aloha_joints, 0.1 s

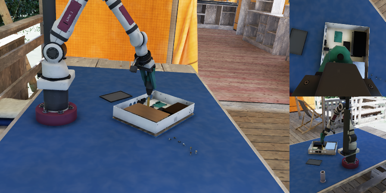R joints -1 21 121 39 32 -97, 401 90 140, 29 34 -90, 76 -65 0, 34. Camera 283 -1167 557, 7 93 -35, 100 -5 8
[-0.017, 0.361, 2.117, 0.681, 0.550, -1.689, 0.43]

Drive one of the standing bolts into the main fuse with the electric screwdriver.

[-0.020, 0.364, 2.118, 0.681, 0.542, -1.685, 0.01]
